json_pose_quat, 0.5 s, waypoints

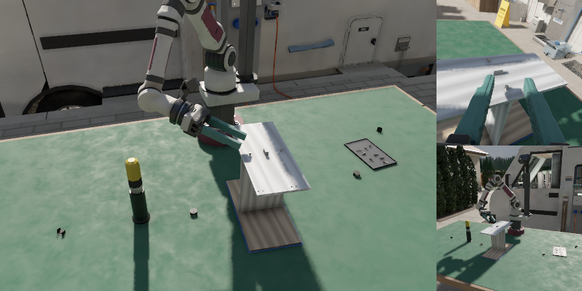R 379 -61 233, 56 77 -29, 82 -56 12, 39. Camera 1079 -308 745, -78 22 -58, 27 96 0
{"arm": {"position": [0.379, -0.061, 0.233], "rotation": [0.237, -0.693, -0.407, -0.546], "gripper": 0.039}}

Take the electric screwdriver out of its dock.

{"arm": {"position": [0.313, -0.172, 0.237], "rotation": [0.094, -0.800, -0.498, -0.320], "gripper": 0.050}}
